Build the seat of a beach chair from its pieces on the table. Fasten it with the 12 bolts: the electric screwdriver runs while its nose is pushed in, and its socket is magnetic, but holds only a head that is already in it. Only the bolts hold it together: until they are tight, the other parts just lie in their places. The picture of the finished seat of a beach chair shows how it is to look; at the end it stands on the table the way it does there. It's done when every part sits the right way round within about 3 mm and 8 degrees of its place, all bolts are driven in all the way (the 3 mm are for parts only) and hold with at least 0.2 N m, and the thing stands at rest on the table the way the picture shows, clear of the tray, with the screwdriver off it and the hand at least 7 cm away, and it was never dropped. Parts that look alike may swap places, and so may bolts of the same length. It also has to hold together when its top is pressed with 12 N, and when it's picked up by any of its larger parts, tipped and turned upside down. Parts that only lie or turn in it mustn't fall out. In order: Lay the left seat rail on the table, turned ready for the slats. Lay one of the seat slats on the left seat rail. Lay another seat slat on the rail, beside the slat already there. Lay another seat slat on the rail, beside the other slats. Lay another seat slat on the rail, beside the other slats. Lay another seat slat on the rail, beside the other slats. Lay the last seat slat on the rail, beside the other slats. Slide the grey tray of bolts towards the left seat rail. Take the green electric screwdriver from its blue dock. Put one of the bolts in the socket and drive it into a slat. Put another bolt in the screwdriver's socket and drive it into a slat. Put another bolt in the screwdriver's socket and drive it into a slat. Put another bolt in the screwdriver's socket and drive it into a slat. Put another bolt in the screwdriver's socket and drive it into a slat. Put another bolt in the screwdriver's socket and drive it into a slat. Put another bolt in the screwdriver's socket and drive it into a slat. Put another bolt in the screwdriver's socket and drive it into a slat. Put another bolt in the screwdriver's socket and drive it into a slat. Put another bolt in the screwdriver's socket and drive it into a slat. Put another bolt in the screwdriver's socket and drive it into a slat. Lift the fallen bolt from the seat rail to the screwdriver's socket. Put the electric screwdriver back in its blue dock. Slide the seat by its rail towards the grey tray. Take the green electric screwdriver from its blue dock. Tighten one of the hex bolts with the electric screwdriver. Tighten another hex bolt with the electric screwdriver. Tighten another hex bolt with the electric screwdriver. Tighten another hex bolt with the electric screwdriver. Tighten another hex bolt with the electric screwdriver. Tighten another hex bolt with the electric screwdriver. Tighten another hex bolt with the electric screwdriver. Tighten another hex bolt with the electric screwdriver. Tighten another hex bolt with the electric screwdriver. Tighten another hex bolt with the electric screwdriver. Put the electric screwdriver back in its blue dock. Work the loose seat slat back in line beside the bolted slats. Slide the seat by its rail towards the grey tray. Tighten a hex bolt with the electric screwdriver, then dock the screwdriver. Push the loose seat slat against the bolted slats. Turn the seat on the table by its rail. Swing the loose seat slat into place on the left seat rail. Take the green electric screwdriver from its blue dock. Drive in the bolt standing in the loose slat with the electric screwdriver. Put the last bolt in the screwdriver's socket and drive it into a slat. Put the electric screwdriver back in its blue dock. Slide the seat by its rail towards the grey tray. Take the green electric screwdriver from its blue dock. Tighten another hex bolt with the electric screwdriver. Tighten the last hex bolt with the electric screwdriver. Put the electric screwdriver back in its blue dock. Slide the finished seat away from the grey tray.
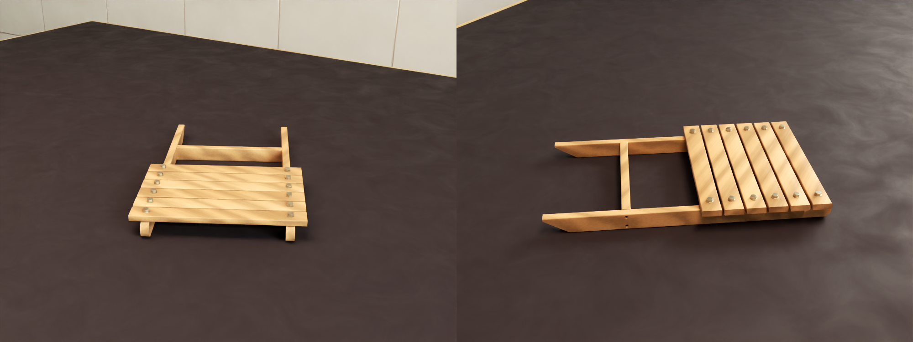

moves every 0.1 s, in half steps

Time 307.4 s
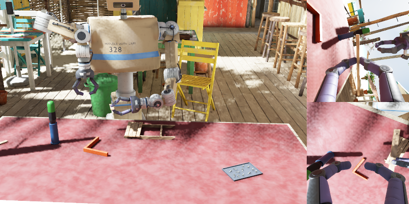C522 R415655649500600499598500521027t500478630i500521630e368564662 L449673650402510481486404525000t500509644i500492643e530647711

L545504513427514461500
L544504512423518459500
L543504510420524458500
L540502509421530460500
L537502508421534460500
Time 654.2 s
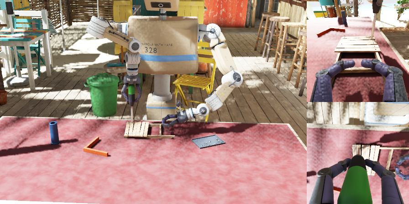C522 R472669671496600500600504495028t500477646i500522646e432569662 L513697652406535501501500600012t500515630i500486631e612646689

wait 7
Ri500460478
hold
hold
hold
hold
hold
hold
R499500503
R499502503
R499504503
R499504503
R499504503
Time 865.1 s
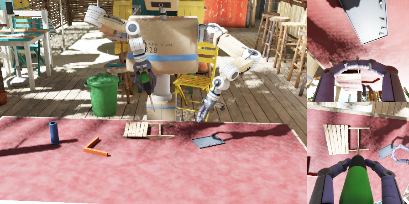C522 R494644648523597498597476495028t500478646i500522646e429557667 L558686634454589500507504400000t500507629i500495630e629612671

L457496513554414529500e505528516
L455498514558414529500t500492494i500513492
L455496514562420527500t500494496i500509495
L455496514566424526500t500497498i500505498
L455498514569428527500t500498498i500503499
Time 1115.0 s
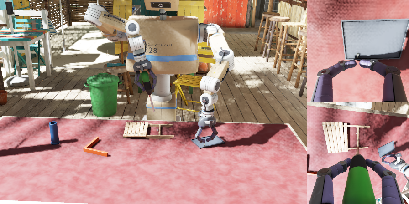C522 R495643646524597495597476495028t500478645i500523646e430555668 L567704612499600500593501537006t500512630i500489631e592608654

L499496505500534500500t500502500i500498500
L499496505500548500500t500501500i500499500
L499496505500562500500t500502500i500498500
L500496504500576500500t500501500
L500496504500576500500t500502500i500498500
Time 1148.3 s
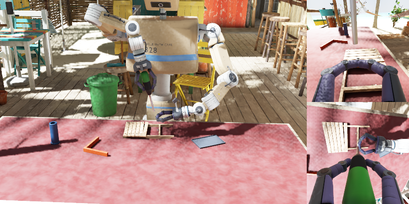C522 R495643646524597495597476495028t500478645i500523646e430555667 L505686646403525505505500600000t500507630i500495631e605645683

R500506504
R505520509
R508524509
R506520506
R504512502
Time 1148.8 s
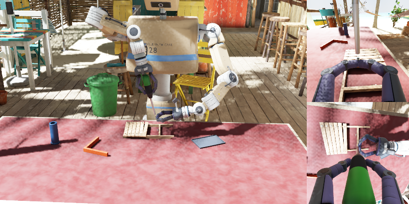C522 R496649647524597495597476495028t500478645i500523646e431558666 L505686646403525505505500600000t500507630i500495631e605645683

R502504503 L499496503
hold
hold
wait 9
R501500502
R502502503
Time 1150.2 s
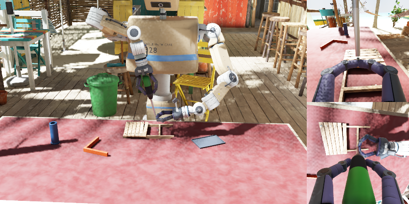C522 R496649647524597495597476495028t500478645i500523646e432559665 L505686646403525505505500600000t500507630i500495631e605645683

R502502503
R502500503
R501502502
R501502502
hold
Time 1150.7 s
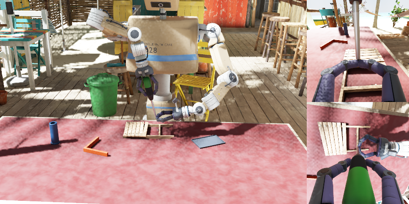C522 R497651647524597495597476495028t500478645i500523646e432560665 L505687646403525505505500600000t500507630i500495631e605645683

R500500504 Lt500498499i500507495
R502502503 Lt500497499
R501502502 Li500508494
R499504503 Lt500496498i500509493
R499504503 Lt500495498i500510493
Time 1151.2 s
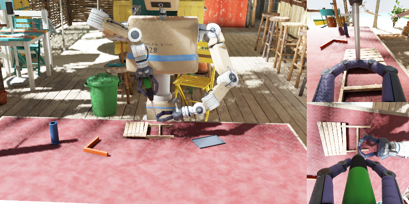C522 R497652647524597495597476495028t500478645i500523646e433560664 L505687646403525505505500600000t500507630i500495631e605645683

R499504503 Lt500495497i500510492
R501504502 Lt500494497i500511492
Li500512491
Li500513490
R499502503t500526489 Lt500493496
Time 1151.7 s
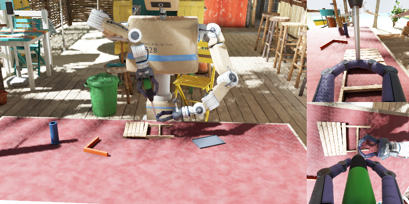C522 R497652647524597495597476495028t500478645i500523646e433561664 L505687646403525505505500600000t500507630i500495631e605645683

R499500503 Li500514489
R499498503 Lt500492496i500515489
R499494503
hold
R500496504 L499496503500500500500t500492495i500516488
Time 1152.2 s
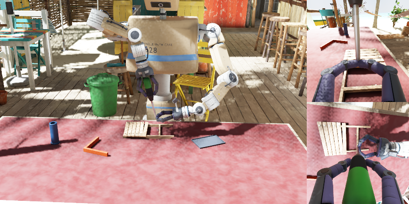C522 R497652647524597495597476495028t500478645i500523646e433560664 L505686646403524505505500600000t500507630i500494631e605645683

Li500516487
Lt500491494i500517487
Li500518486
Lt500490493i500518485
hold
Lt500490494i500518486
R499496503 Lt500495497i500509494
R499494503 Lt500501500i500500501
R498492501 Lt500503500i500498500
R498492501 Lt500505500i500495500
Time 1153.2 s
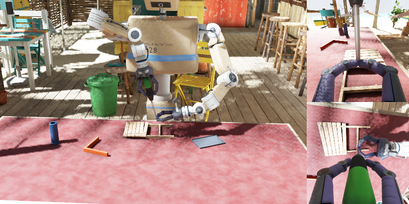C522 R497651647524597495597476495028t500478645i500523646e433560664 L505686646403524505505500600000t500508630i500494631e605645683

R491490508 Lt500508500i500490500
R479486519500500504500t500526488e492482509 Lt500505500i500493500
R475492540500500512500 L510496501e511494496
R481504564501500518500 L526494501500498496500
R493516576500500521500 L537506508500498493500
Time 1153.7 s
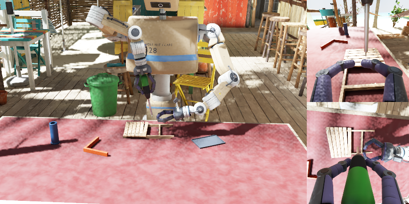C522 R493651653519598495598481495028t500478645i500523646e433557666 L506686646403525505505500600012t500515630i500486631e607644683

R497524575501500522500 L536524518499498491500
R497530559502500520500 L523536524498498489500
R497536543502500515500 L509540523498496489500
R498534524501500509500 L499534519500498493500
R498528513500500507500e529516495 L496526516500498496500
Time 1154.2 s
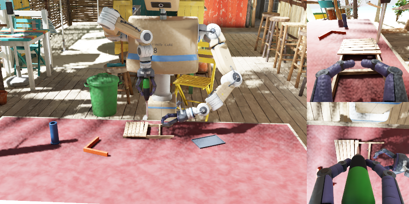C522 R492660668502600496600497495028t500478645i500523646e447560664 L512695651406533502502500600012t500515630i500486631e611646688

R497516506 L497516511
R499504503 L498506508
hold
hold
hold
hold
hold
Ri500461480
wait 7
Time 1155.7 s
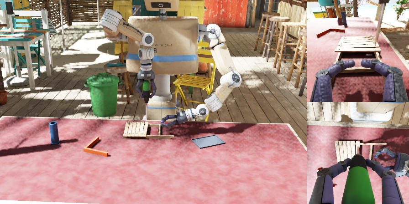C522 R492663668501600496600499495028t500478645i500523646e449561663 L512697652406534501501500600012t500515630i500486631e610647689

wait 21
R499502505
R499512510
R499514510
R500510507
R500504504
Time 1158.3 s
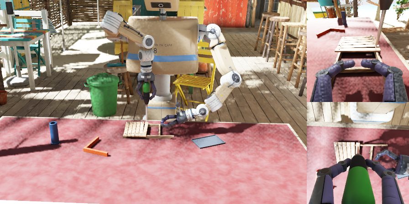C522 R492666669501600496600499495028t500478645i500523646e450563662 L512697652406534501501500600012t500515630i500486631e610647689

R498500504
R498498504
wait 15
R498496501
R498498501
hold
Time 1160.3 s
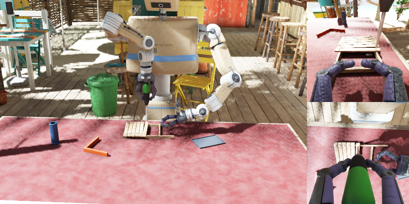C522 R492667669501600496600499495028t500478645i500523646e450564662 L512697652406534501501500600012t500515630i500486631e610647689

R499498503
R499500503
R499500503
R499500503
hold
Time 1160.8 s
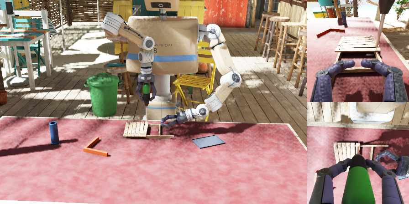C522 R492667670501600496600499495028t500478645i500523646e451565662 L512697652406534501501500600012t500515630i500486631e610647689

hold
hold
hold
hold
hold
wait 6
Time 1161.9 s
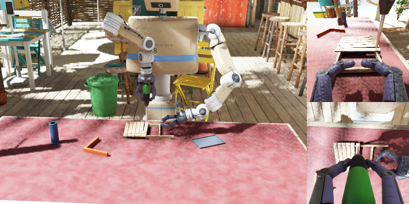C522 R492668670501600496600499495028t500478645i500523646e451565662 L512697652406534501501500600012t500515630i500486631e610647689

hold
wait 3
R497496502
R495498503
hold
R496496505
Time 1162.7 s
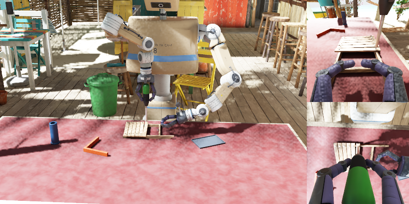C522 R492668670501600496600499495028t500478645i500523646e450565662 L512697652406534501501500600012t500515630i500486631e610647689

R496496505
R496498505
R496500505
R497500502
hold
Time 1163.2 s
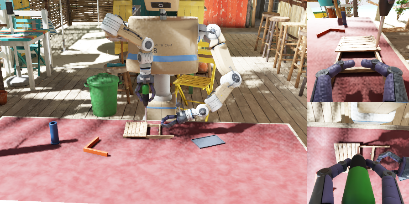C522 R491669670501600496600499495028t500478645i500523646e450566662 L512697652406534501501500600012t500515630i500486631e610647689

R501498502
R499500503
R499500503
hold
hold
R498498501
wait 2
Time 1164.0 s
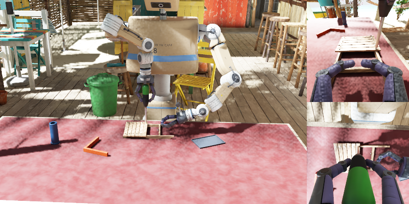C522 R491669670501600496600499495028t500478645i500523646e450566661 L512697652406534501501500600012t500515630i500486631e610647689

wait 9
R499500503
R499502503
R499504503
R498504504
R498504504
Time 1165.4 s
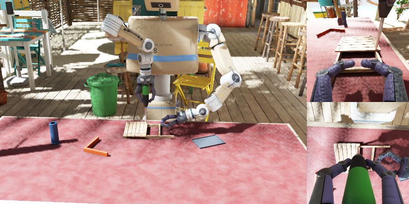C522 R491670670501600496600499495028t500478645i500523646e450567661 L512697652406534501501500600012t500515630i500486631e610647689

hold
R499502503
hold
hold
hold
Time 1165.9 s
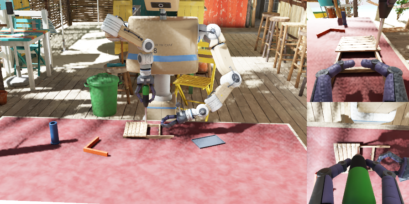C522 R491670670500600496600499495028t500478645i500523646e450567661 L512697652406534501501500600012t500515630i500486631e610647689

R498502504
hold
R498504504
R498504501
hold
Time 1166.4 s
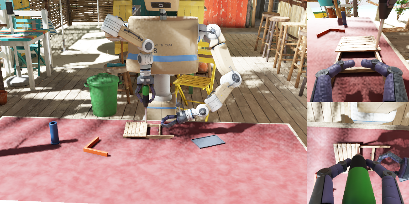C522 R491670670501600496600499495028t500478645i500523646e450567661 L512697652406534501501500600012t500515630i500486631e610647689

hold
hold
hold
hold
R498502504
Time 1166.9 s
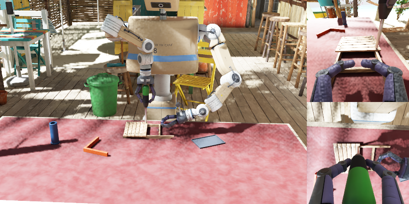C522 R491670670500600496600499495028t500478645i500523646e450567661 L512697652406534501501500600012t500515630i500486631e610647689

hold
hold
hold
R499502503
hold
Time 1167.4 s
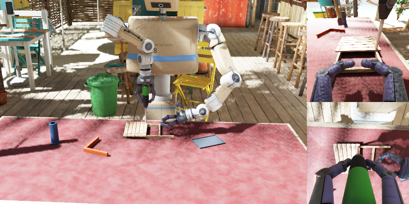C522 R491670670501600496600499495028t500478645i500523646e450567661 L512697652406534501501500600012t500515630i500486631e610647689

R498500504
R498498504
hold
R497498502
hold
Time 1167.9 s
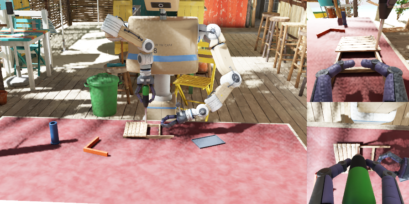C522 R491670670501600496600499495028t500478645i500523646e450567661 L512697652406534501501500600012t500515630i500486631e610647689

hold
hold
hold
hold
hold
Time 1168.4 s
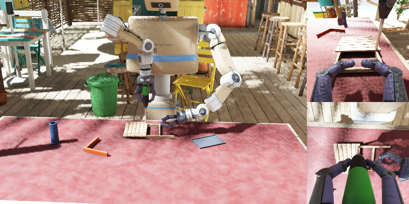C522 R491670670501600496600499495028t500478645i500523646e450567661 L512697652406534501501500600012t500515630i500486631e610647689

hold
hold
hold
hold
hold
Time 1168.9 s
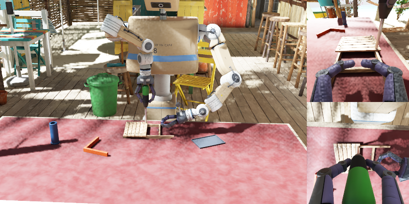C522 R491670670501600496600499495028t500478645i500523646e450567661 L512697652406534501501500600012t500515630i500486631e610647689

hold
hold
hold
hold
hold
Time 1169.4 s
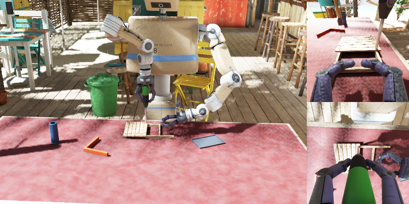C522 R491670670501600496600499495028t500478645i500523646e450567661 L512697652406534501501500600012t500515630i500486631e610647689

hold
hold
hold
hold
hold
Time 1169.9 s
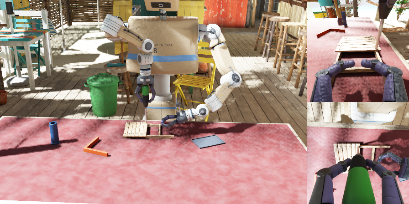C522 R491670670501600496600499495028t500478645i500523646e450567661 L512697652406534501501500600012t500515630i500486631e610647689

hold
hold
hold
hold
hold
